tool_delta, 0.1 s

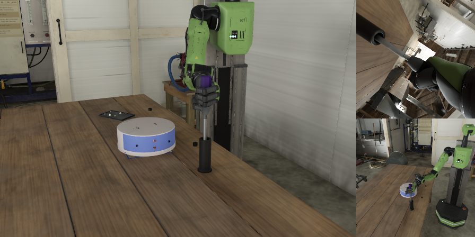R 42 267 979, -61 10 -78, 79 9 -61, 0, tips 35 64 103, 20 37 69, 5 36 68, -9 33 64. Base. Camera 508, 0 31 95, 100 1 0

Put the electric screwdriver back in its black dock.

R540504504499501500501t499503498i502509487m500507489r499510488 B500500500
